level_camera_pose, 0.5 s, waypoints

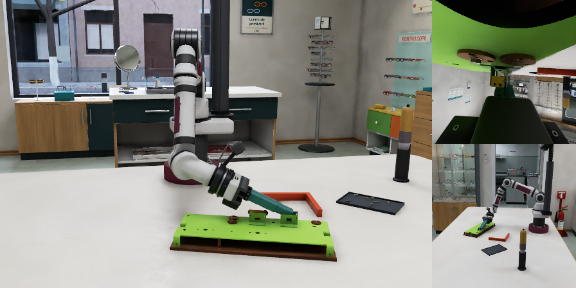R 154 334 899, 91 40 -12, 14 0 99, 0. Camera 385, 0 20 98, 100 -1 0
R539584475591540488514500599000

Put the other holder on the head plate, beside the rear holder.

hold
